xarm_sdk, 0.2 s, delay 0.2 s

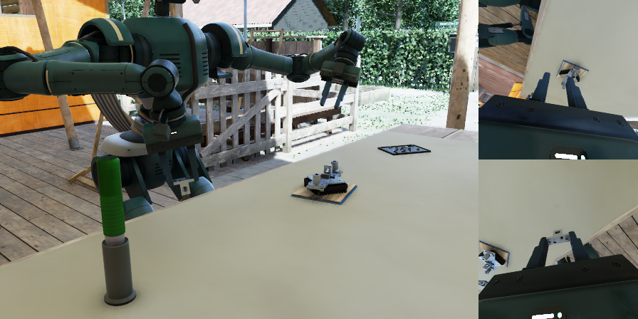R 421 -282 108, 0 21 -98, -59 -79 -17, 41. L 417 298 197, 0 -54 -84, 95 27 -17, 33. Base. Camera 1084 -836 379, -65 71 -26, 74 67 -1
right.set_servo_cartesian([421.3, -281.9, 107.9, -170.3, 7.2, -35.3])
right.set_gripper_position(320)
left.set_servo_cartesian([416.6, 297.6, 196.8, -168.3, 30.7, 111.8])
left.set_gripper_position(252)
base.move(0.0, 0.0, 0.0)

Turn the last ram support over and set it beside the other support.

right.set_servo_cartesian([432.5, -185.5, 142.9, -146.9, 20.4, -27.7])
right.set_gripper_position(243)
left.set_servo_cartesian([434.7, 222.4, 212.6, -142.5, 53.3, 133.7])
left.set_gripper_position(243)
base.move(0.1, 0.1, 0.0)
